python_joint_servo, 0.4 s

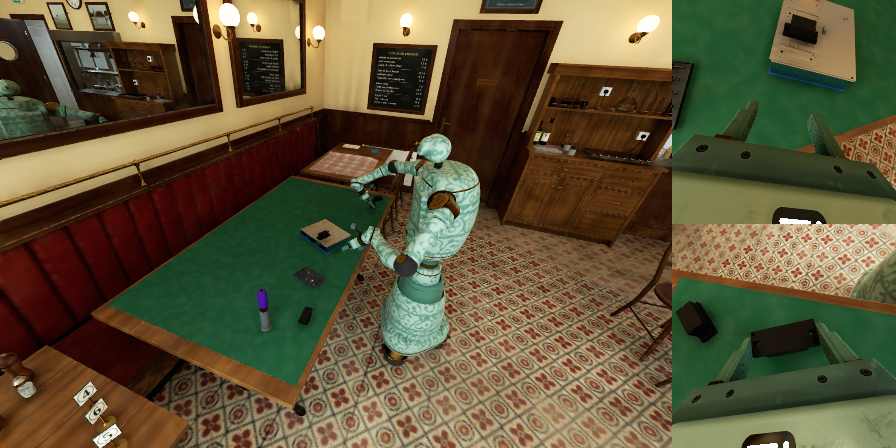R joints 68 62 -91 67 -139 123 -48, 331 -537 56, -63 -13 -76, -20 98 -1, 84. L joints 52 50 -76 121 43 -55 -127, 463 108 109, 53 -47 -71, -66 -75 0, 70. Torso joints 330. Base. Camera 435 1353 996, 7 -85 -52, -99 -11 4
right.servo_j([1.179, 1.085, -1.592, 1.168, -2.431, 2.155, -0.831])
right.gripper.move(0.084)
left.servo_j([0.899, 0.874, -1.325, 2.111, 0.746, -0.961, -2.216])
left.gripper.move(0.070)
torso.move(0.330)
base.move(0.000, 0.000, 0.000)

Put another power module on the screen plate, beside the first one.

right.servo_j([1.078, 1.245, -1.371, 1.419, -2.201, 1.852, -0.769])
right.gripper.move(0.074)
